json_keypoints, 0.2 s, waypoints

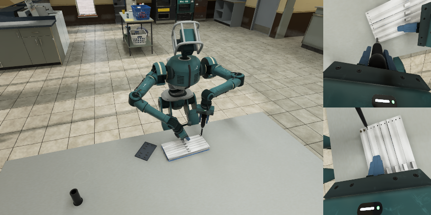R 474 -120 50, 1 58 -81, 100 0 1, 0. L 460 -11 175, 0 0 -100, -50 -87 0, 35. Base. Camera 1366 -572 999, -79 23 -57, 28 96 0
{"right": {"points": [473.6, -189.8, 147.8, 464.4, -119.6, 50.3, 484.4, -119.7, 50.5]}, "left": {"points": [460.4, -11.3, 294.8, 446.7, -34.7, 174.8, 474.1, 12.6, 174.9]}, "base": [0.0, 0.0, 0.000]}

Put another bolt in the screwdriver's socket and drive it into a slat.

{"right": {"points": [473.4, -189.8, 147.9, 464.3, -119.6, 50.5, 484.3, -119.7, 50.6]}, "left": {"points": [460.5, -11.4, 286.3, 455.3, -19.6, 166.3, 465.3, -2.3, 166.3]}, "base": [-0.1, -0.2, 0.000]}
